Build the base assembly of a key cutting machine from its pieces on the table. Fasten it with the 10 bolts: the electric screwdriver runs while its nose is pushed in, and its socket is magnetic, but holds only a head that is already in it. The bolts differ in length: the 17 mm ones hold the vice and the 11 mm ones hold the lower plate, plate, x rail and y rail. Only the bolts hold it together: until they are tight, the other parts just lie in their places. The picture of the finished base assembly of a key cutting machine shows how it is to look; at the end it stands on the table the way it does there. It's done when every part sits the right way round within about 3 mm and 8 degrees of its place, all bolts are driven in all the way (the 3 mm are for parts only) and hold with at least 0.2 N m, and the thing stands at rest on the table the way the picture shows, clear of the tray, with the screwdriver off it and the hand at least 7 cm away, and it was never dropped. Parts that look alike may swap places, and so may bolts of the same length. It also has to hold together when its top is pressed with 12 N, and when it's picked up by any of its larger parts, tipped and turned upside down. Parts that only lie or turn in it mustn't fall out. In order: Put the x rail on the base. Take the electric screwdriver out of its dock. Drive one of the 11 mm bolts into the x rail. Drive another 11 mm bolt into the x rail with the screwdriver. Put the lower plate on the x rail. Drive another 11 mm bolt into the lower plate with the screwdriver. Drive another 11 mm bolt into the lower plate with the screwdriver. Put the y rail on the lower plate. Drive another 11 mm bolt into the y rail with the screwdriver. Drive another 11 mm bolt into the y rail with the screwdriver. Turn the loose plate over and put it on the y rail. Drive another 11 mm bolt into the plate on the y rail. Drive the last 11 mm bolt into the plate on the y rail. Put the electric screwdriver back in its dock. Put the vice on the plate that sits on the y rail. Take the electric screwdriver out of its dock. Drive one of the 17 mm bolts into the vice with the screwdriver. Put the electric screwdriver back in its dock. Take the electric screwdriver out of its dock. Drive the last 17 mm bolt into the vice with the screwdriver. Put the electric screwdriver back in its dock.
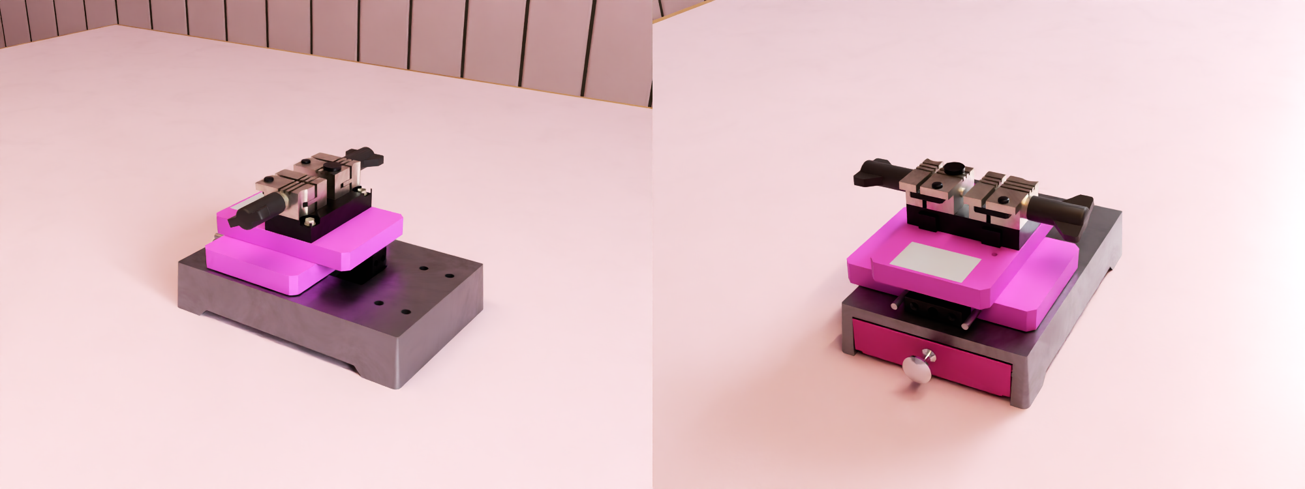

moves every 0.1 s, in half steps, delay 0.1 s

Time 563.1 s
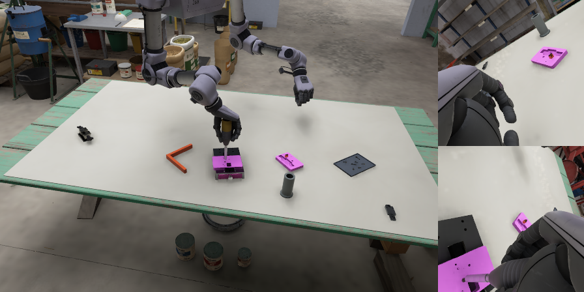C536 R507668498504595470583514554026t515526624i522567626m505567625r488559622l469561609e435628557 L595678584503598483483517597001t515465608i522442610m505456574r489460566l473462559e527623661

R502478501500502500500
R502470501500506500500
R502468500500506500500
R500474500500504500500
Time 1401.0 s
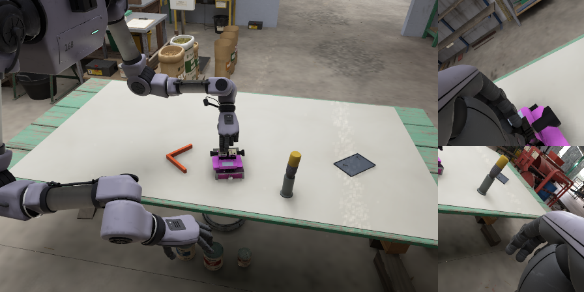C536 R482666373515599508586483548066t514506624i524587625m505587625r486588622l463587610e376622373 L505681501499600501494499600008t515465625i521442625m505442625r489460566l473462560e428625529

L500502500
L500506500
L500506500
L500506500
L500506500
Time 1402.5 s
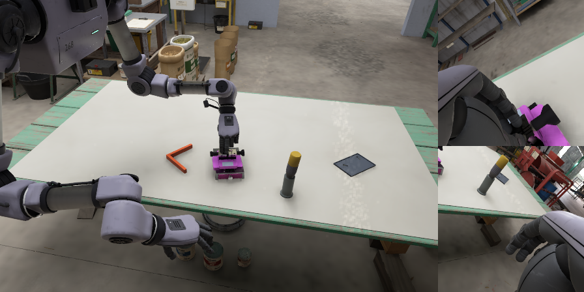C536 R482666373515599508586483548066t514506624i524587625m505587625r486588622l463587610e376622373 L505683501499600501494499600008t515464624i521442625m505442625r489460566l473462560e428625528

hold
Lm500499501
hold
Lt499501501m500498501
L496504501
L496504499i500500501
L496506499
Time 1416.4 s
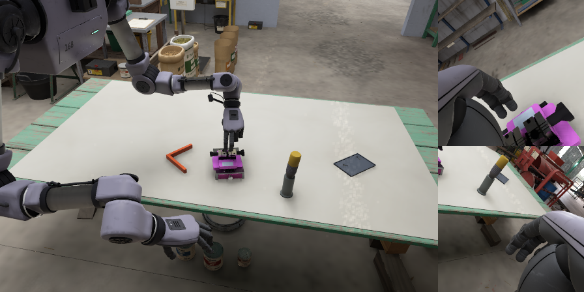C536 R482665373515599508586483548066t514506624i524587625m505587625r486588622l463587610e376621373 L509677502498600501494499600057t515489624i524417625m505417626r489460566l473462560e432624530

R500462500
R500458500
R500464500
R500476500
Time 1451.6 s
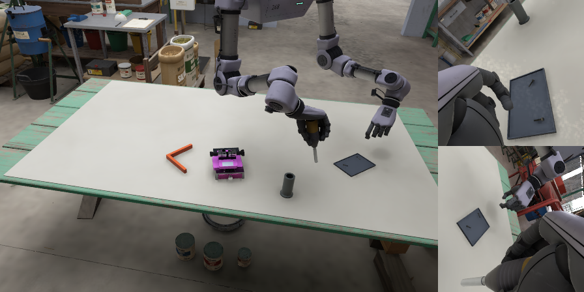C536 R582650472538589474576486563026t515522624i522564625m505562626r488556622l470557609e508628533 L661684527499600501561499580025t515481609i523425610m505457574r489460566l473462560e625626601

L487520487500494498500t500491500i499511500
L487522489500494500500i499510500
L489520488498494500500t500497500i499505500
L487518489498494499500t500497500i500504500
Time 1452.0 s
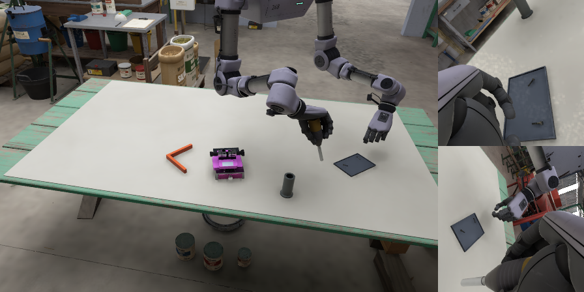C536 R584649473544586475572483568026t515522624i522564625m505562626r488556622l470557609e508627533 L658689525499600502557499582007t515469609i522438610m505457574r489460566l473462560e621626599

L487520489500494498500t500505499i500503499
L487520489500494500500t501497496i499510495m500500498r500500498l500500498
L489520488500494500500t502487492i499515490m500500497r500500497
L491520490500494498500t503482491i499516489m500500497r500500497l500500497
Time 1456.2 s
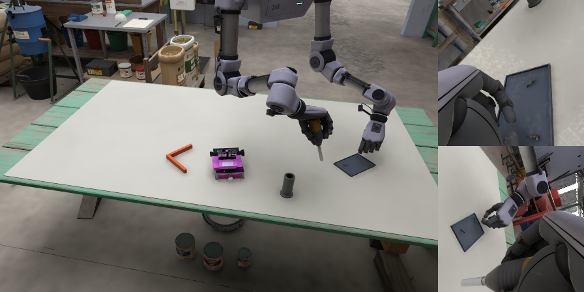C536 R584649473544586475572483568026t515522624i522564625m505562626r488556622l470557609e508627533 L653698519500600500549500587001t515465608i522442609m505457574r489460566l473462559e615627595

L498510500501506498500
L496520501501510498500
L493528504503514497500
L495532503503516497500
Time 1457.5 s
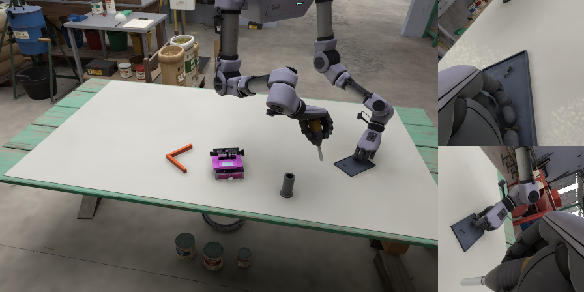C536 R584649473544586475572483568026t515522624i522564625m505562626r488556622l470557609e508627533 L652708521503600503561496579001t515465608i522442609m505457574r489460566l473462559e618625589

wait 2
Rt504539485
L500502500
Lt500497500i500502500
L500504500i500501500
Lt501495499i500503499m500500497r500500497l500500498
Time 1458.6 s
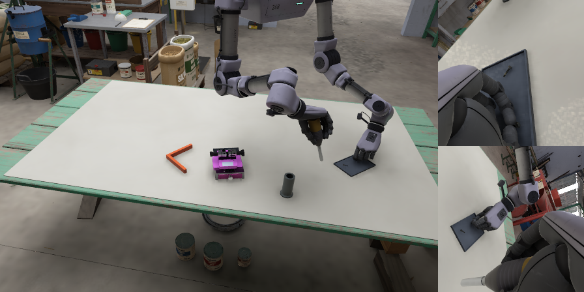C536 R584649473544586475572483568026t515522624i522564625m505562626r488556622l470557609e508627533 L652709520503600503561496579000t516460607i522446608m505457571r489460563l473462557e618625588

L500502500m500500497r500500497l500500498
Lt500499500m500500497r500499497l500500498
Li500501500m500500497l500499498
L500504500r500499498l500499498
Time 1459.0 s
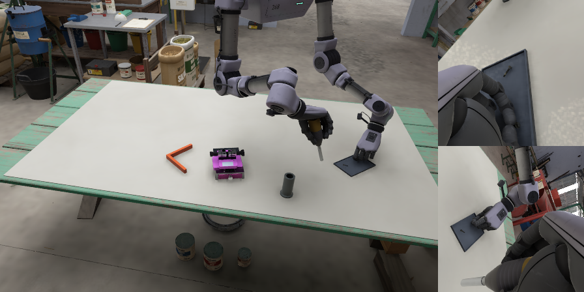C536 R584649473544586475572483568026t515522624i522564625m505562626r488556622l470557609e508627533 L652709520503600503561496579000t516459607i521447608m505456567r488459559l473462554e618625588

Lt500498500i500502500m500499498r500499499
L500502500r500499499l500499499
hold
hold
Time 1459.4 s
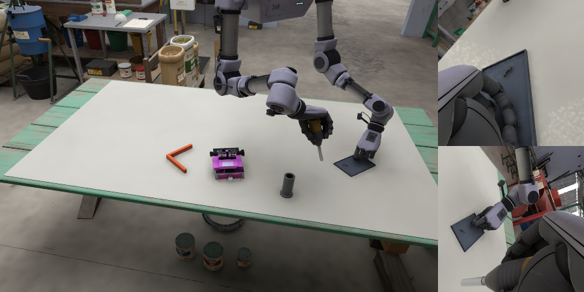C536 R584649473544586475572483568026t515522624i522564625m505562626r488556622l470557609e508627533 L652709520503600503561496579000t516459607i521447608m505456565r488458558l472461553e618625588

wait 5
L500500500
L500494500
L500484500t501498499i500503499
L502474500
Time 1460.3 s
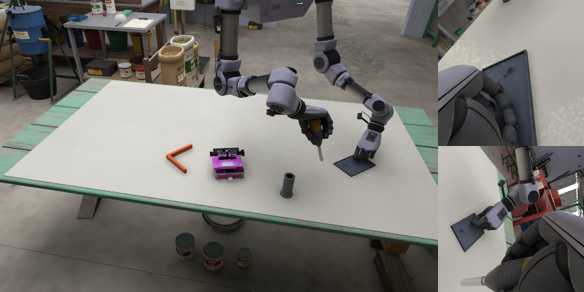C536 R584649473544586475572483568026t515522624i522564625m505562626r488556622l470557609e508628533 L652708520503600503561496579000t516459607i521447609m505455565r488458558l472460552e618625589

L502468500t501498499
L500468502t501497499
L500476500
R500498500t505538486 L500486500
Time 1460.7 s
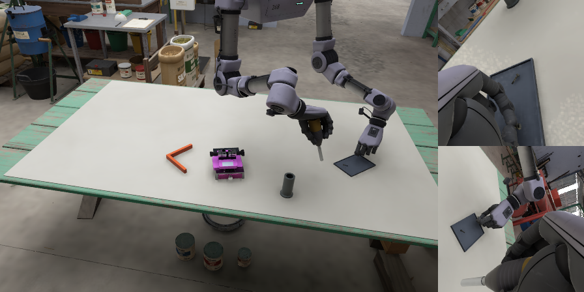C536 R584649473544586475572483568026t515522624i522564625m505562626r488556622l470557609e508627533 L652702521503600503561496579000t516459607i521447609m505455565r488458558l472460552e616626591

Li500503498
hold
Ri498472487
hold
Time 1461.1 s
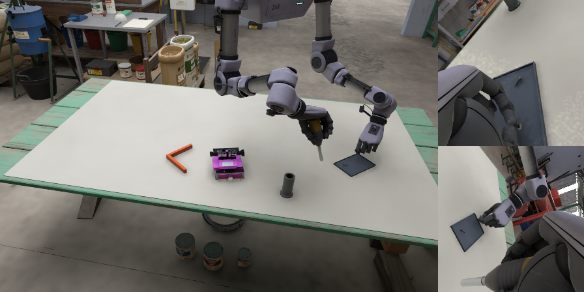C536 R584649473544586475572483568026t515522624i522564625m505562626r488556622l470557609e508627533 L652700521503600503561496579000t516459607i521447609m505455565r488458558l472460552e616626592

L502500500502500500500
hold
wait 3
Li500504498
hold
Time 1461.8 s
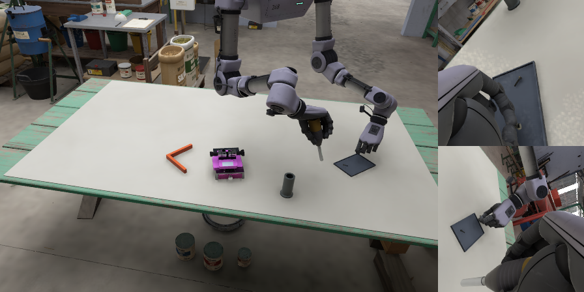C536 R584649473544586475572483568026t515522624i522564625m505562626r488556622l470557609e508627533 L652700521503600504561495579000t516459607i521447609m505455565r488458558l472460552e616626591

hold
Lt501497499
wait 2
Li500504497
hold
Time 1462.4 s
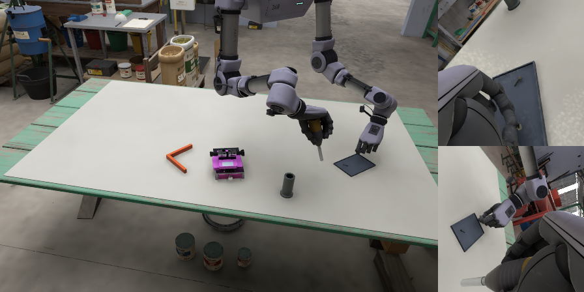C536 R584649473544586475572483568026t515522624i522564625m505562626r488556622l470557609e508627533 L652700521503600504561495579000t516459608i521447609m505455565r488458558l472460552e616626591

hold
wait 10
Lt501497500
hold
hold
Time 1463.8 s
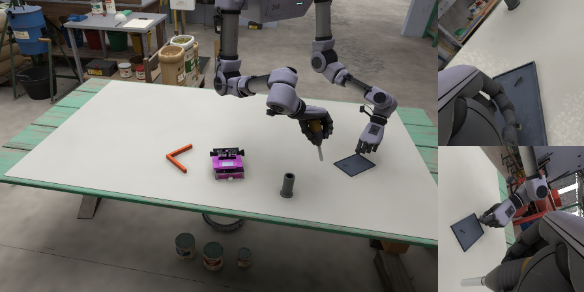C536 R584649473544586475572483568026t515522624i522564625m505562626r488556622l470557609e508627533 L652700521503600504561495579000t516459608i521447609m505455565r488458558l472460552e616626591

Lt501498499
hold
hold
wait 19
R505494497501498496500 L497494495499498504500
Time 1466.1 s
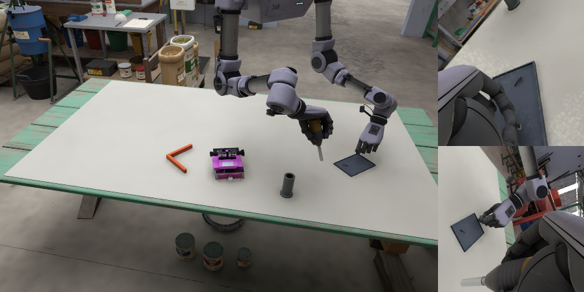C536 R584649473544586475572483568026t515522624i522564625m505562626r488556622l470557609e508627533 L652700521503600504561495579000t516459608i521447609m505455565r488458558l472460552e616626591

R510490491504498489500 L495486487496496507500
R519480483510496479500 L493474471493490514500
R525472476515494468500 L490466457493484522500
R534464468519492459500 L487456443490478529500
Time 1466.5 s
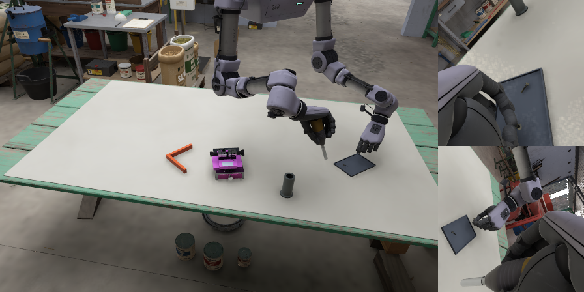C536 R587647471551583479569475568026t515522624i522564625m505561626r488556622l470557609e506627529 L651697518497600501558500581000t516459608i521447609m505455565r488458558l472460552e617626591

R537460463522492454500 L485450436489474531500
R539458462523492449500 L483448436490474535500
R540460462521492450500 L483448434492476537500
R539462462520492452500 L485448434493474539500
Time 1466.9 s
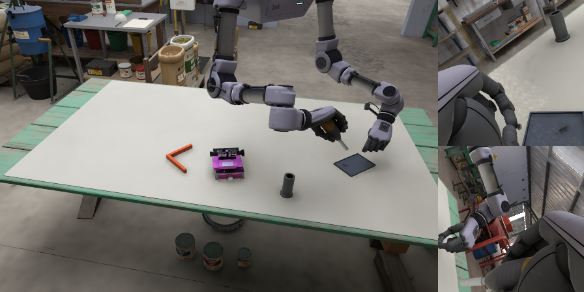C536 R596639465577564494551444566025t515522624i522564625m505561626r488556622l470557609e503623515 L647687504475597492541518590000t516459608i521447609m505455565r488458558l472460552e620624587

R536466467519492459500 L486448431494474538500
R527474475516494470500 L483448434496476538500
R521484483510498479500 L481448435497478540500
R508492492 L483448436497478540500
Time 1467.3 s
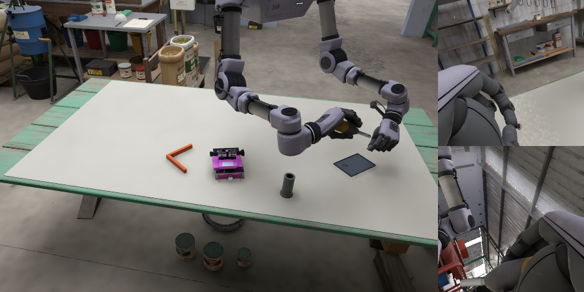C536 R604631458592538506527423558025t515522624i522564625m505561626r488556622l470557609e511619504 L642675489451586482517529594000t516459608i521447609m505455565r488458558l472460552e623622581

L484450438499480539500
R500498500 L485454442500482537500
L485458446501484533500
L489470460502488524500
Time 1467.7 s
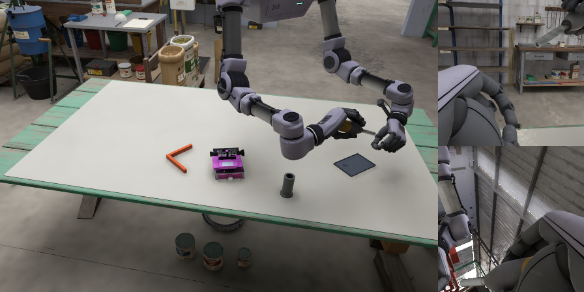C536 R605630457594534507524422557025t515522624i522564625m505561626r488556622l470557609e512618503 L638664476432568473493531595000t516459608i521447609m505455565r488458558l472460552e624619574

Rt504539486 L492480473502494516500
R500500500500498500500 L495492487500496508500
hold
R500498500
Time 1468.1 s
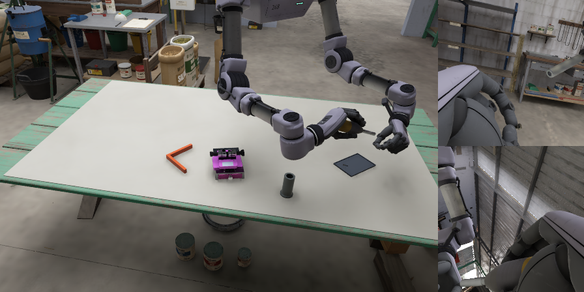C536 R605630457594534507524422557025t514522624i522564625m505561626r488556622l470557609e512618503 L636659469425559469484529594000t516459608i521447609m505455565r488458558l472460552e624618570

hold
Rt506539485
hold
hold
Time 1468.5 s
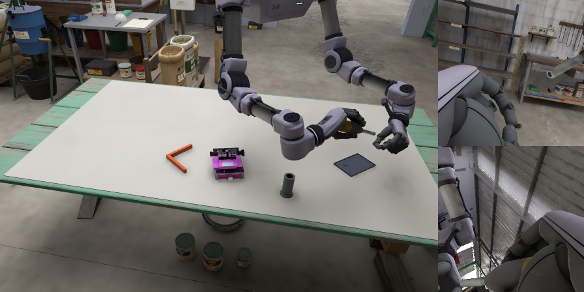C536 R605630457594534508524422557025t514522624i522564625m505561626r488556622l470557609e513618503 L636659469426559469483529594000t516459608i521447609m505455565r488458558l472460552e624618570

hold
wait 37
R502502501498502500500 L502504500502498500500
R505510505496502501500 L509512502504494499500
R511522514492502502500 L515528505503488497500
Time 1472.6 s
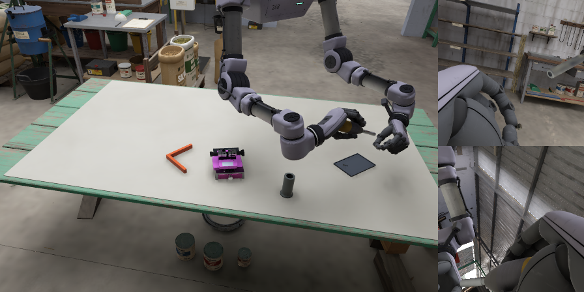C536 R606630458594534506524422558025t515522624i522564625m505561626r488556622l470557609e513618503 L636659469426559468482528594000t516459608i521447609m505455565r488458558l472460552e623618571

R520538522486504503500 L527544508505478497500
R527552529482508504500m500491496 L535560510507470496500
R531564536477508507500 L542574513509462496500
R534570541475508508500 L543576510507460496500
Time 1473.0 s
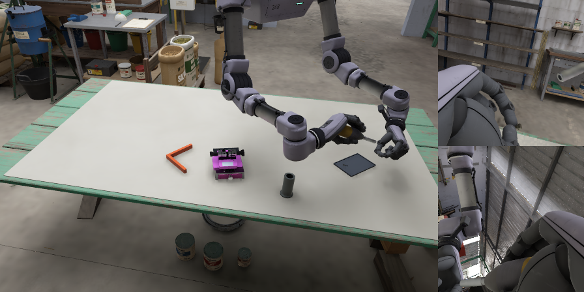C536 R610640462593536499528429565025t515522624i522564625m505561626r488556622l470557609e515621508 L643670471434563459467525591000t516459608i521447609m505455565r488458558l472460552e623619573

R536568539475510508500 L537570510506464499500
R537568537475510508500 L530556507506470499500
R538564530477508507500 L521538503504478499500
R534554523483506506500 L513522501502488500500
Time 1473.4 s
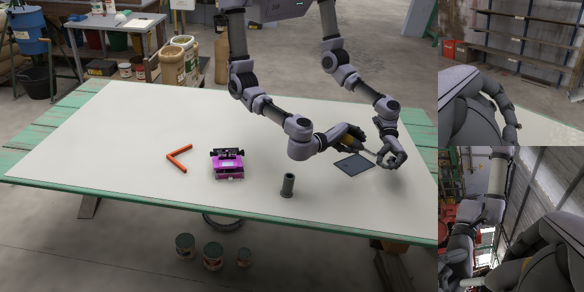C536 R618655470591539486536444575025t515522624i522564625m505561626r488556622l470557609e522624519 L651684472446565447446521581000t516459608i521447609m505455565r488458558l472460552e622620575

R532544515487504505500
R528530508493502504500
R527518500
R519510495498500500500
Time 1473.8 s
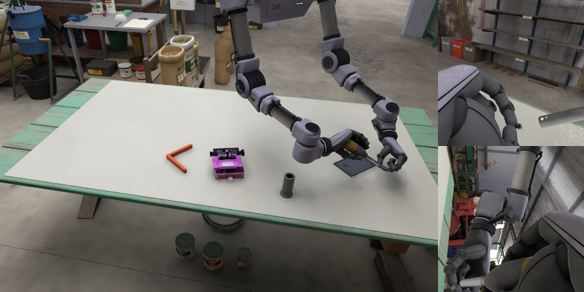C536 R625664473589540480539451578025t515522624i522564625m505561626r488556622l470557609e529624521 L652686472448566446443520580000t516459608i521447609m505455565r488458558l472460552e623620575

R514504497
R508502498
hold
hold
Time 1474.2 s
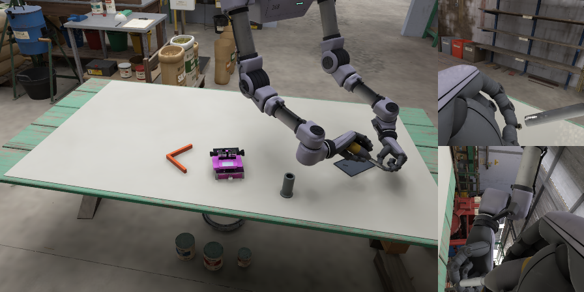C536 R628665473589540480539451578025t515522624i522564625m505561626r488556622l470557609e532622519 L652686472448566446443520580000t516459608i521447609m505455565r488458558l472460552e622620575

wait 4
B499499501
B493495505
B483487513
B473479521
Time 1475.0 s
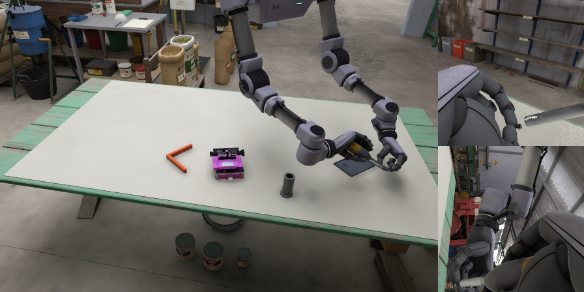C536 R628665473590540480539451578025t515522624i522564625m505561626r488556622l470557609e531622520 L652685473448566445443521579000t516459608i521447609m505455565r488458558l472460552e621620576

B464472528
B457466534
B452462538
B451461538
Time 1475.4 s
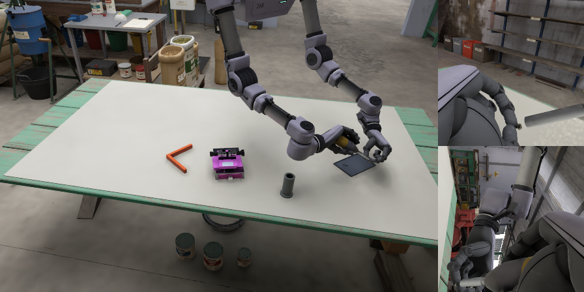C536 R618665485591540488532451581025t515522624i522564625m505561626r488556622l470557609e519622524 L642685487453566442436520574000t516459608i521447609m505455565r488458558l472460552e604620587

R500498498 B452462538
B454463537
B459467533
B466474527
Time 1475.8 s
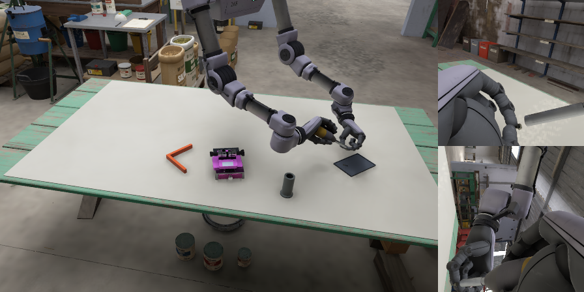C536 R603665501592540498523451584025t515522624i522564625m505561626r488556622l470557609e500622527 L626686506460566436428520567000t516459608i521447609m505455565r488458558l472460552e577620600

B474481520
L506498499 B484488512
B493494506
B492496506
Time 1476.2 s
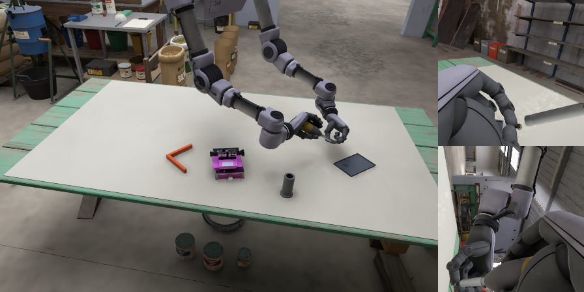C536 R593665509592540504517451586025t515522624i522564625m505561626r488556622l470557609e489622529 L616686515464566434424520562000t516459608i521447609m505455565r488458558l472460552e562620606

B482493512
B469488521
B458483528
B450478534
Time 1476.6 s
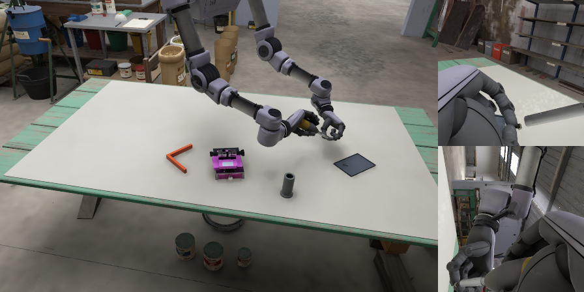C536 R590665515591540508514451586025t515522624i522564625m505561626r488556622l470557609e484622531 L613685522466566433422520559000t516459608i521447609m505455565r488458558l472460552e554620611

B445475538
B442474540
B442475540
B447477537
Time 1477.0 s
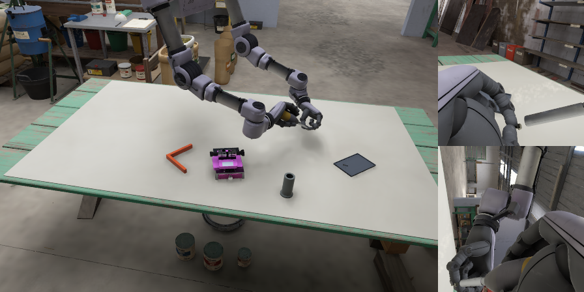C536 R573665533590540518504452587025t515522624i522564625m505561626r488556622l470557609e467622537 L595686542474566429416520550000t516459608i521447609m505455565r488458558l472460552e527620625

B453479533
B461482527
B470487521
B481493513
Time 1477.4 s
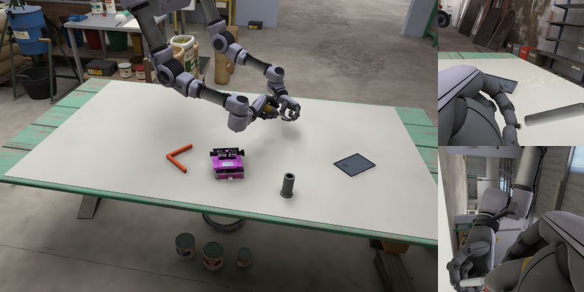C536 R557665548588540526496451587025t515522624i522564625m505561626r488556622l470557609e451622541 L578686559481566427411520541000t516459608i521447609m505455565r488458558l472460552e502620634

hold
hold
hold
hold
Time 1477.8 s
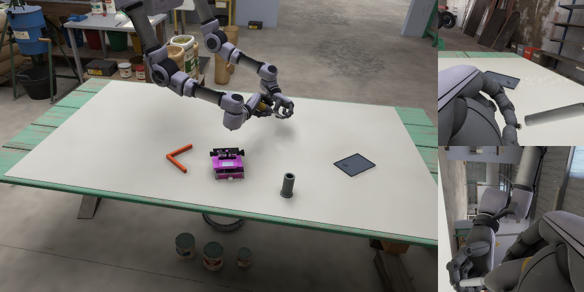C536 R553665551587540528494451587025t515522624i522564625m505561626r488556622l470557609e447622542 L574686563483566427410520539000t516459608i521447609m505455565r488458558l472460552e496620636

hold
hold
hold
hold
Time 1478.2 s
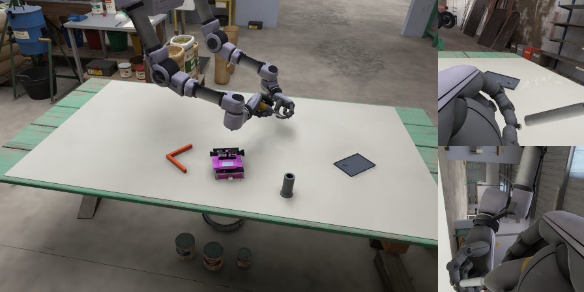C536 R554665551587540529494451587025t515522624i522564625m505561626r488556622l470557609e448622542 L574686563483566427410520539000t516459608i521447609m505455565r488458558l472460552e497620636

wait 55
Rm500492497
hold
L500496502498502499500
L500492502496502499500
L500490502496502499500
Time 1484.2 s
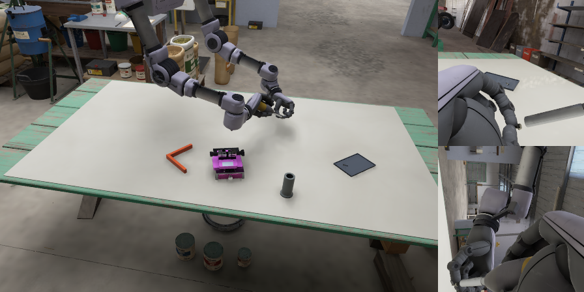C536 R553665551587540529494451587025t515522624i522564625m505561626r488556622l470557609e447622542 L574685563483565426411521540000t516459608i521447609m505455565r488458558l472460552e497620637

L498492500496502499500
L498494499
hold
L500498498
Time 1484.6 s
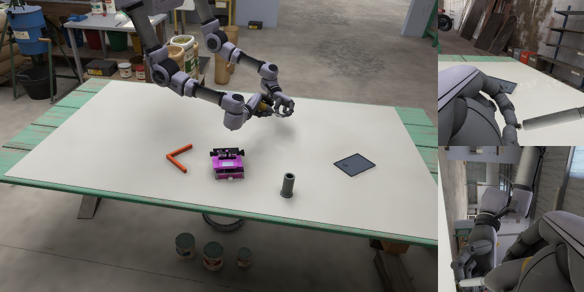C536 R553665551587540529494451587025t515522624i522564625m505561626r488556622l470557609e447622542 L574684563482563425411523540000t516459608i521447609m505455565r488458558l472460552e496621638

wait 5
L500500498t501498500
L497500497
Li500503498m500500501r500500501
L498500499t501499500l500500501
